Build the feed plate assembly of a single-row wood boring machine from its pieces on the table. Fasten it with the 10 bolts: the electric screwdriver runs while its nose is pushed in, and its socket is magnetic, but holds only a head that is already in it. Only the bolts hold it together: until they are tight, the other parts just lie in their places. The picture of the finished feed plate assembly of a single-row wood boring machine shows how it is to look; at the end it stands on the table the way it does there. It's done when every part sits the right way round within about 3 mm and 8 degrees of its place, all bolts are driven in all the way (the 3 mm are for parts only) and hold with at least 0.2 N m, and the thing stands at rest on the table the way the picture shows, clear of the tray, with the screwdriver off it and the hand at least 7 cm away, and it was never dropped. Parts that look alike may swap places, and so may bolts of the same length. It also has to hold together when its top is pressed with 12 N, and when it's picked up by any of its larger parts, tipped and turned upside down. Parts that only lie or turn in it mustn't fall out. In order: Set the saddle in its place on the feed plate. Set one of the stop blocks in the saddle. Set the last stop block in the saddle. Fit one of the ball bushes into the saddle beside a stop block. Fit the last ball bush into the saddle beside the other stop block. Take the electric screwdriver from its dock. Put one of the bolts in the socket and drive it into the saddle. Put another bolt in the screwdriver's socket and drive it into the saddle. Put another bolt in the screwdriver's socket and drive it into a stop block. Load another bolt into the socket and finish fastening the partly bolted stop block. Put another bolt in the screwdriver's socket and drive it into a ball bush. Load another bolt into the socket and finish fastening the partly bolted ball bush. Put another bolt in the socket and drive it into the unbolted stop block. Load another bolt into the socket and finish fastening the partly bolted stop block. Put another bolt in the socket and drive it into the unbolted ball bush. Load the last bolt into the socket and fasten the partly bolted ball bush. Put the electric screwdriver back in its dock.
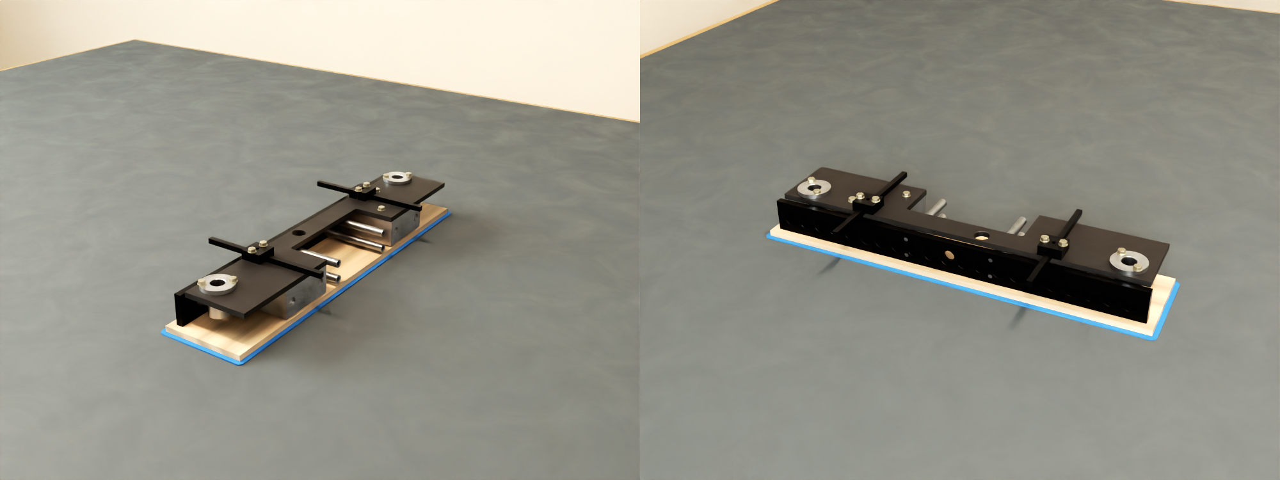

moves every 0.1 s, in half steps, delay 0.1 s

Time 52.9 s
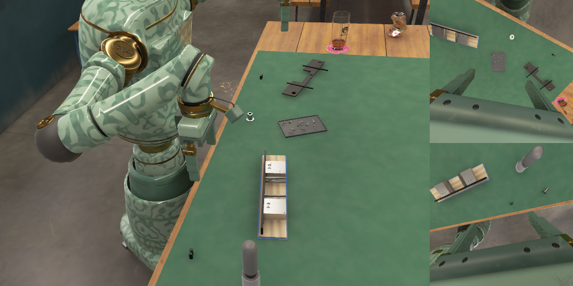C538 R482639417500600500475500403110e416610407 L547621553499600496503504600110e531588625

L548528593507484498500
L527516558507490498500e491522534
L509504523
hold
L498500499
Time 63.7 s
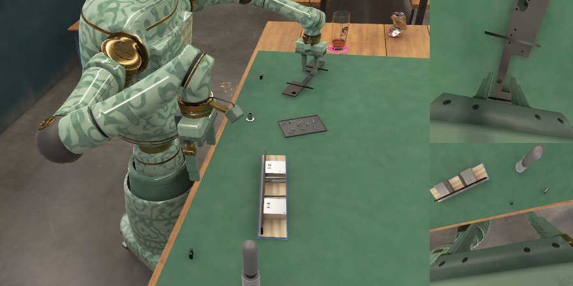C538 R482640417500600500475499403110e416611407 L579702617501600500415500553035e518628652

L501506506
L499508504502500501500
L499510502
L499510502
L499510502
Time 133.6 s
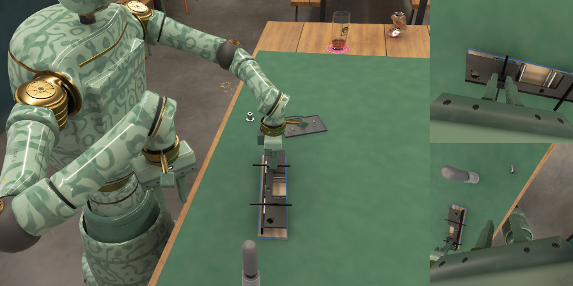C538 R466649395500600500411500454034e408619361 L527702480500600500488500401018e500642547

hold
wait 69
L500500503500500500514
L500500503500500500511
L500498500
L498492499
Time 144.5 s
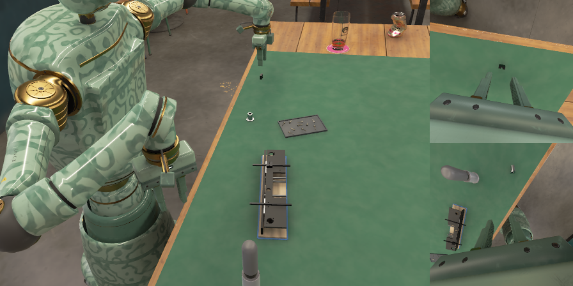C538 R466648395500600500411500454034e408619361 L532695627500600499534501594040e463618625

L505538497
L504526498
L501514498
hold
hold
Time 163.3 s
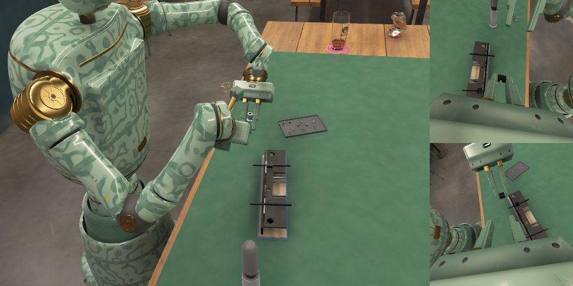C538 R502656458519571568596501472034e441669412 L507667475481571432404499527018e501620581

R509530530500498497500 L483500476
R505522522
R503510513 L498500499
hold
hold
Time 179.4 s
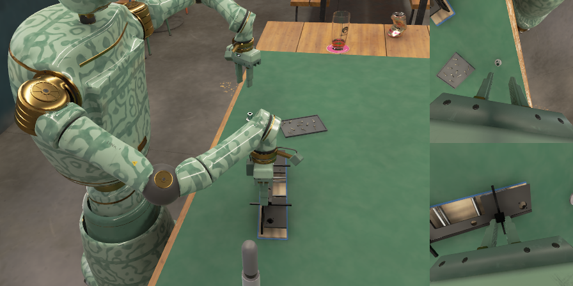C538 R516700440498598479489479403018e458650412 L511674554500600500430500572034e476611617

R499504502
R498502499
R498502496
hold
R499502494
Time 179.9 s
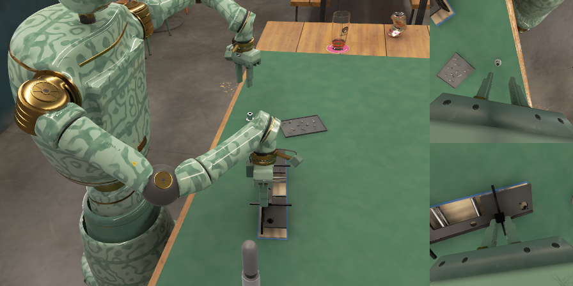C538 R516701440498598479490479403018e458651412 L511674554500600500430500572034e476611617

R498500493502500501500
R499500494504500501500
R499500494511500499500e489512491
R498502496515502497500
R498502496520502498500
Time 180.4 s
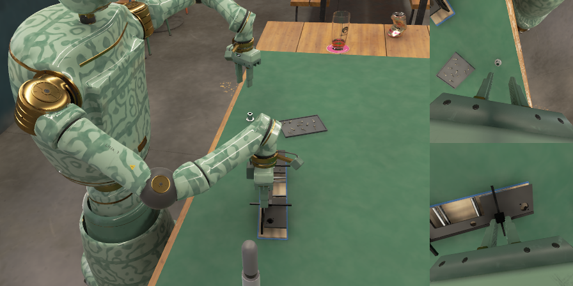C538 R516701440499599488489488401018e456653410 L511674554500600500430500572034e476611617

R500502497520500498500
R498502499514500499500
R498502499508500499500
R498502499
hold
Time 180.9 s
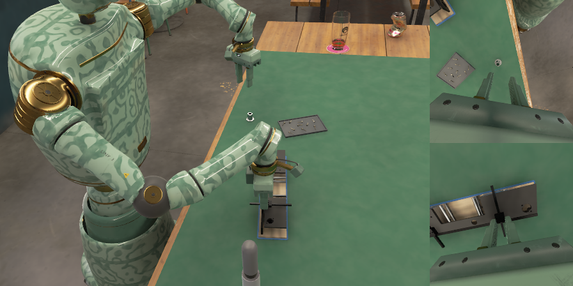C538 R516702440500600500490500401018e453654407 L511674554500600500430500572034e476611617

hold
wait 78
R500500500500500500515
R500500500500500500511
R500498500
R499490502
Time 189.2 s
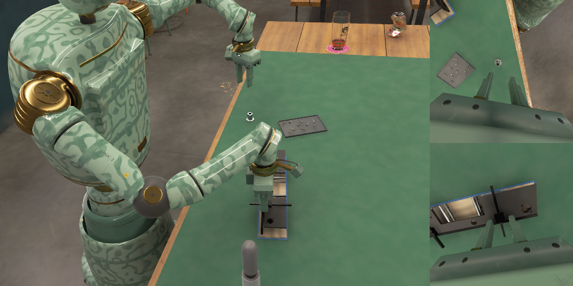C538 R516702440500600500490500401029e453654407 L511674554500600500430500572034e476611617

R499482502
R498470499
R497456497
R492450488500492500500
R483448473503480500500
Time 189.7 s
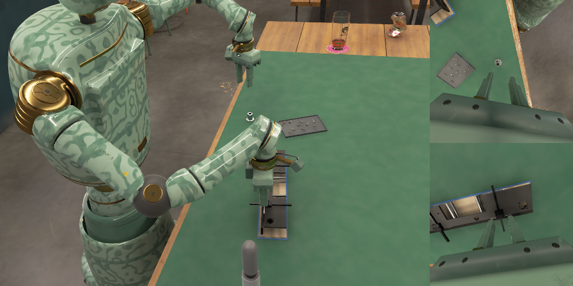C538 R516694439500600500490500400029e454650404 L511674554500600500430500572034e476611617

R470448455504468501500
R460448439504456501500
R455450432506450502500e461482440
R452450430506448502500
R453452428504448501500
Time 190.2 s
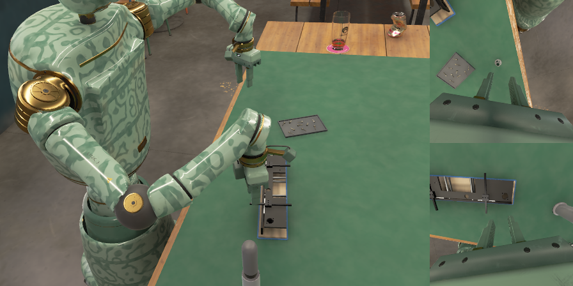C538 R507680425499600504527504404029e445644388 L511674554500600500430500572034e476611617

R453450428506448499500
R450450428507448501500e450460441
R449450427507448501500e447450441
R450450425506448499500e443448446
R452450430507448498500e444450454
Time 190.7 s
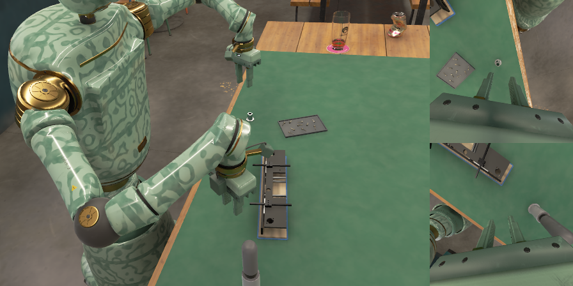C538 R494666405498600509570508429029e431633372 L511674554500600500430500572034e476611617

R452450430507448498500e442450460
R451450427508448496500e439446463
R451450427508448496500
R453450428508448496500e447452477
R454448429507450495500e447446483
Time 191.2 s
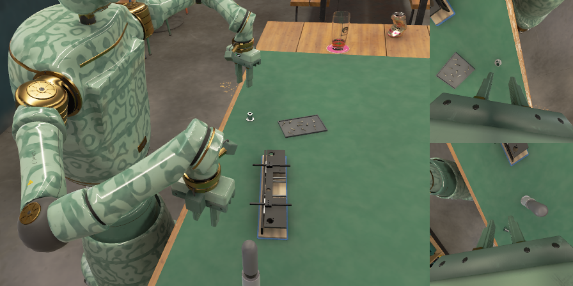C538 R481653385495599515596508472029e415620363 L511674554500600500430500572034e476611617

R454450429508450494500e452452486
R453450428508450494500e456456490
R454452429508450494500e461462494
R458464437508456494500
R462488448507462495504e471480497
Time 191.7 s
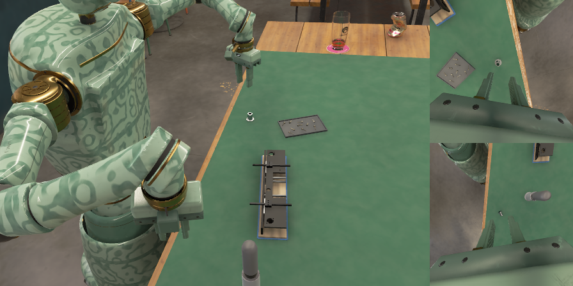C538 R469639366494598520598502519029e403609360 L511674554500600500430500572034e476611617

R474524463503474497500
R486558479501486498500
R495584493
R498594499
R499598502
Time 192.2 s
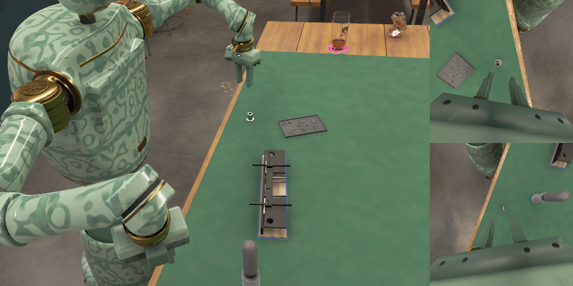C538 R464653359492597522593500536033e397613360 L511674554500600500430500572034e476611617

R499598502498500499503
R500596500
R498598499498500499497
R499590502e502514501
R499580502
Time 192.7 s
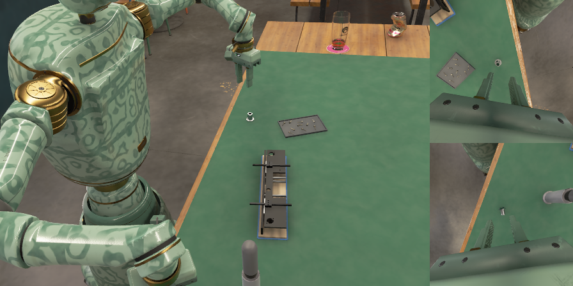C538 R464680359491597522593500536033e397619360 L511674554500600500430500572034e476611617

R500568503
R499560504
R497552503
R497546503
R499534504
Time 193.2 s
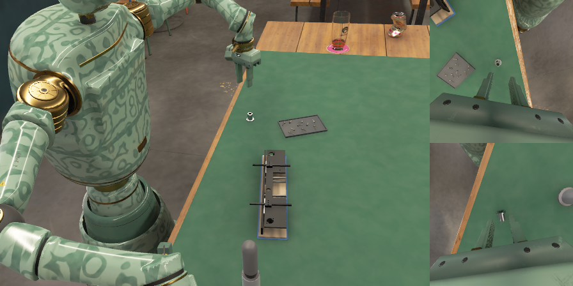C538 R464698360492597521593500536033e399624361 L511674554500600500430500572034e476611617

R500522503
R500510500
hold
hold
hold
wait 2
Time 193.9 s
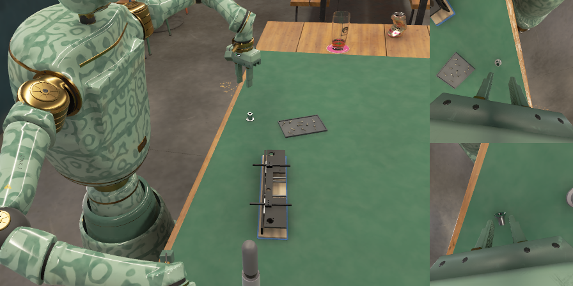C538 R464702360492597521593500536033e400625361 L511674554500600500430500572034e476611617

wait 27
R498504499500502500500
R498508496500504500500
R497510495498504499500
R498510496
R501510496
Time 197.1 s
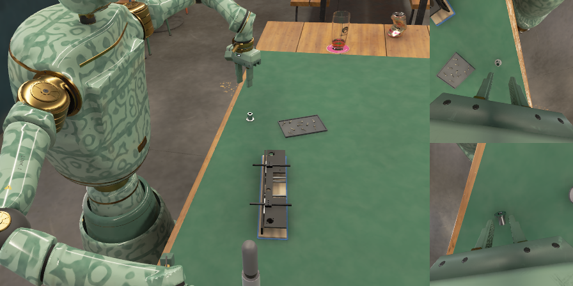C538 R464704359493598521594500534033e400625361 L511674554500600500430500572034e476611617

R501510496
R501510496
R500508497
R500508500
R499510502
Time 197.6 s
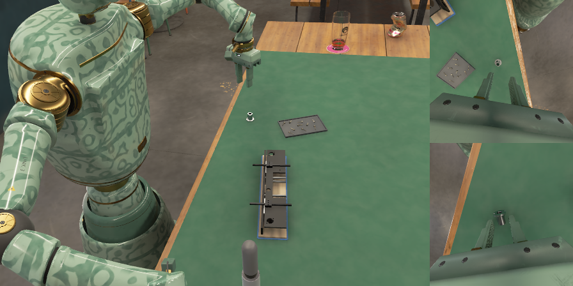C538 R464707359493598521594500534033e401627362 L511674554500600500430500572034e476611617

R499510502
R497510503
R497508503
R499504502
R500502500
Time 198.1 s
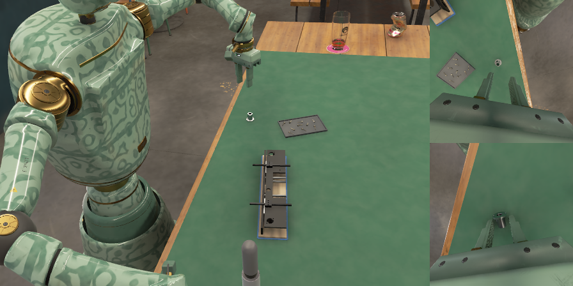C538 R464710359493598521594500534033e401628362 L511674554500600500430500572034e476611617

hold
hold
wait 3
R499498502500500500467
hold
hold
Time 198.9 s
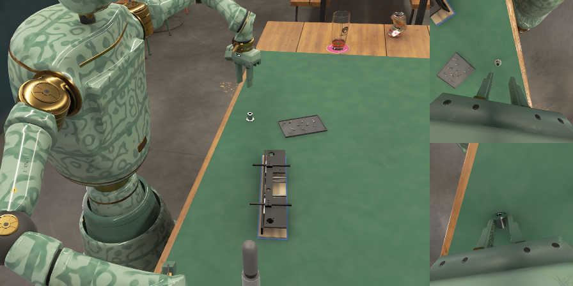C538 R464710359493598521594500534016e401628362 L511674554500600500430500572034e476611617

R500500500
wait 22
R500496500
R500488500
R500474500
R498460499
R499450502
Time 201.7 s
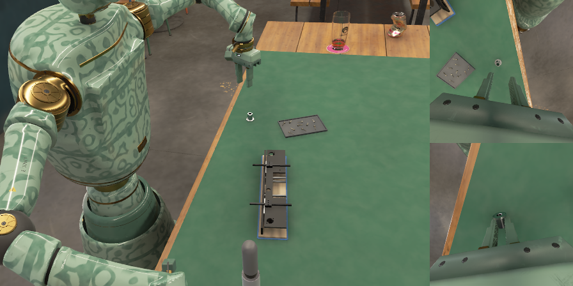C538 R464706359493598521594499534015e400626361 L511674554500600500430500572034e476611617

R502448507503502500500
R506454521504504501500
R513462541506506499500
R520470560508510499500
R527476574511512499500
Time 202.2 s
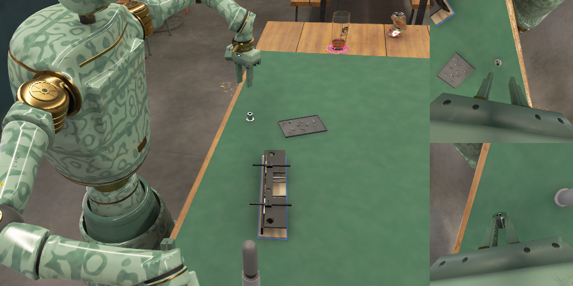C538 R466694366495597524595498530015e399622361 L511674554500600500430500572034e476611617

R531480579513512497500
R531482582513512497500
R530482584513514497500e520498501
R530482584513514497500
R529480581513512500500 L499496494498502499500
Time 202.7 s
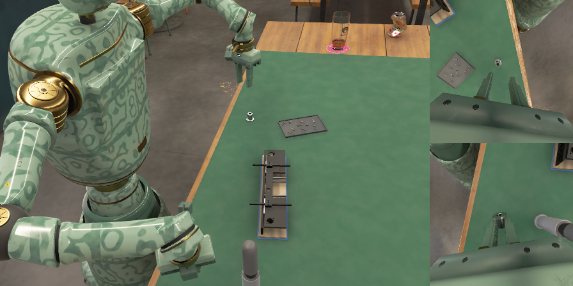C538 R475689388500594534598493517015e404623361 L511674554500600500430500572034e476611617

R530480584513512500500 L499492479494508501500
R530480584514512499500 L500486459486518501505
R530482584514514499500 L501480436477528502500
R530482584513514500500 L501474416472534503500
R529480581513512500500 L502468406470538502500
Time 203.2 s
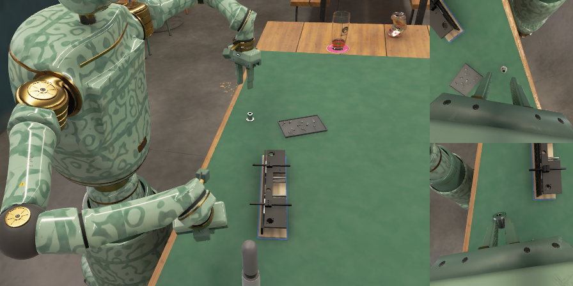C538 R483684411505589545600492504015e413626363 L511670543498599487443509582039e480611613

R531480579514512499500 L500468405469538500500e531496468
R529478581514512499500 L499468403466538498500
R529478581513512500500 L499468403464538494500
R531480582513512500500 L499470406465536492504
R534480582513512500500 L500468405464536491500
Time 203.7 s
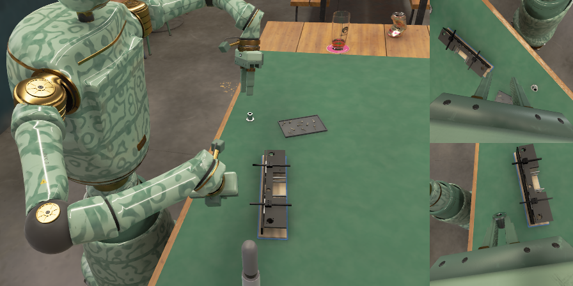C538 R491678434511583555599493491015e424628368 L511662516490591460475536590039e489612604

R531478585513512500500 L499466403462536490500
R528478582513510500500 L499468406462532487500
R528480580514510501500 L498470411463530485500
R529480578514512501500e547508528 L497480418470524486500
R530480577514512501500 L494498431479516491500e520522462
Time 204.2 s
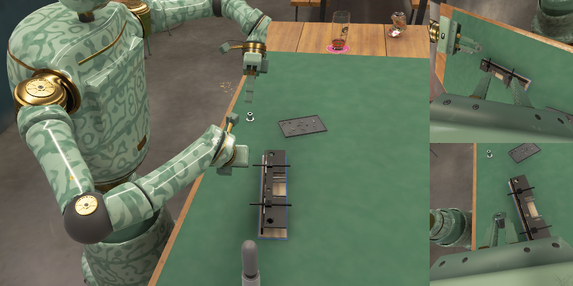C538 R500673457516576563598497480015e438632376 L511654491483575436508565575043e496619592

R525484564513510500500 L493514445487510494500
R516488547508506499500 L493524458
R508492528 L490530468
R504496511 L492524478
L496512489
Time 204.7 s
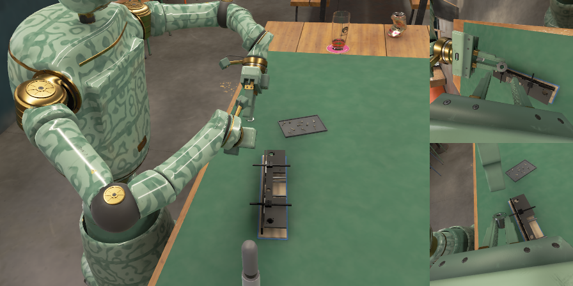C538 R505670470519571568597499474015e444633381 L509659478481571432515571569043e499624584

L498504496
hold
hold
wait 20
L496500499
L495504496498500499500
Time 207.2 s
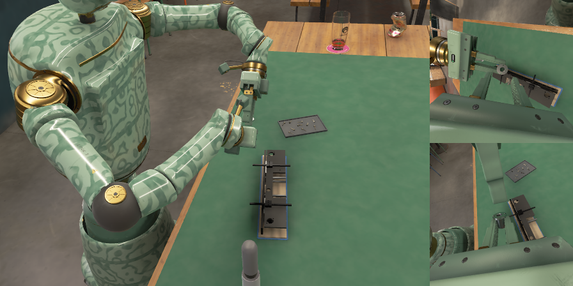C538 R505670470519571568597499474015e444633381 L509660477481571432515571569043e500624584

L494506495
L494506495
L491506495
L491506495
L491506495
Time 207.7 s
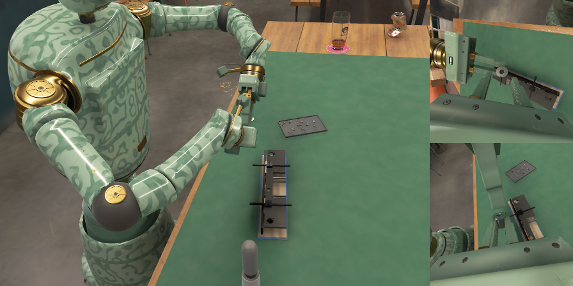C538 R505670470519571568597499474015e444633381 L507662475481570431515571569043e500625583

L492506494
L492506494
L495506493
L498506493
L498508493499500502500
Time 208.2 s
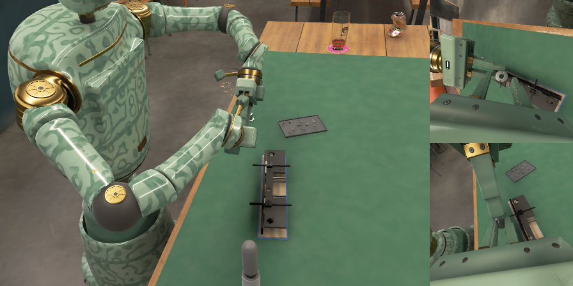C538 R505670470519571568597499474015e444633381 L506664474481570431515571569043e500626582

L498508493
L498506493
L497504495
L498504496
L498502496
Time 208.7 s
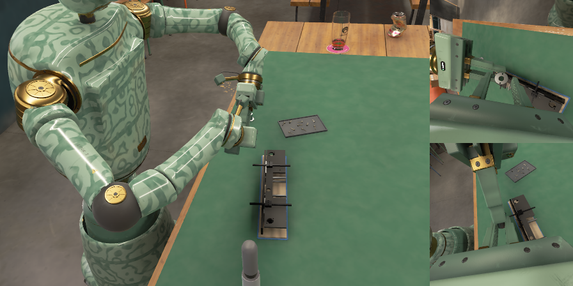C538 R505670470519571568597499474015e444633381 L505666472481570431515572568043e500628580

hold
hold
hold
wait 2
L499498502500500500460
L499498502500500500460
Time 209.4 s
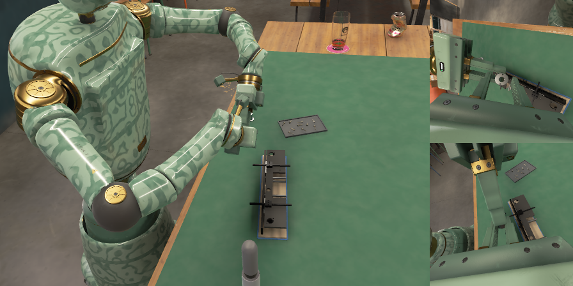C538 R505670470519571568597499474015e444633381 L505666472481570431515572568027e500628580

L500498500498500499473
hold
hold
hold
hold
L499500502500500500500
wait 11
L498498499
hold
hold
hold
hold
hold
hold
hold
R499500502500502500516
hold
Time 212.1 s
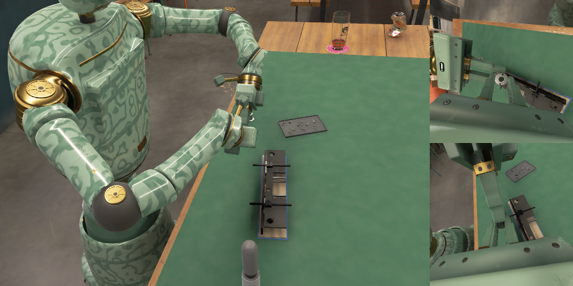C538 R505670470519571568596499474015e444633381 L505666472481570431515572568026e500628580

hold
hold
R498494496
R495488491
R492478481
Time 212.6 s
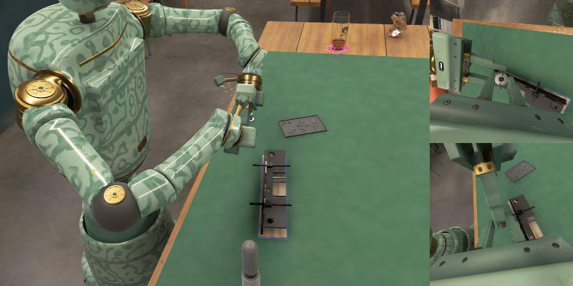C538 R505669469520571568596499473031e443632380 L505666471481570431515572568026e500628580

R490468468
R484462459 L503502505504496501500
R479460450496498502500 L511506512510488503500
R472464439486498504500 L521514522521478506500
R463474426479500506500 L535526536534464509500
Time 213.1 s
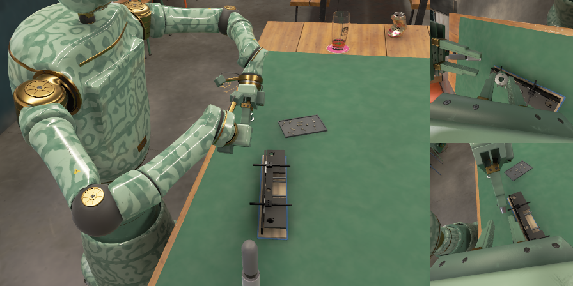C538 R500659456519574564596499474031e436625373 L508668474485575435507566575026e501625580

R456482418475500508500 L546532545542452509500
R451486411470498509500 L549534550543444507500
R451488411468498510500 L551532552542440506500
R451488411468500510500 L551530555540440502500
R450488410468500510500 L545532549535444498500
